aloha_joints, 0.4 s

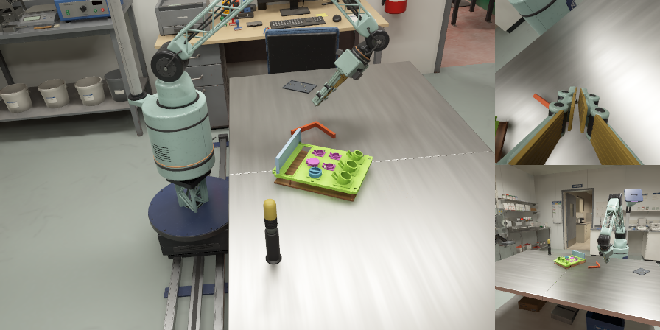R joints 64 49 91 -5 82 39, 284 -577 849, -36 57 -74, 89 -3 -46, 6. Torso joints 6. Base. Camera -1257 -1310 1708, 66 49 -57, 55 -83 -9
[1.115, 0.849, 1.591, -0.079, 1.437, 0.678, 0.03, 0.006, 0.000, 0.000, 0.000]

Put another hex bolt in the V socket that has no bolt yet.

[1.220, 0.812, 1.594, -0.106, 1.350, 0.866, 0.00, 0.006, 0.000, 0.000, 0.000]
